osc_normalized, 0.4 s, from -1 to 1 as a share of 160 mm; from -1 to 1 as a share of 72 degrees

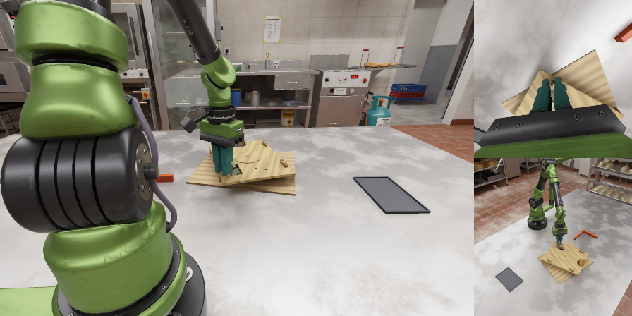R 313 -101 58, 0 -1 -100, 59 81 -1, 12. Camera -174 -122 314, 90 -2 -43, -3 -100 -1

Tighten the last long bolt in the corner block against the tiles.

[-0.012, -0.018, 0.000, 0.005, 0.005, 0.453, 0.75]
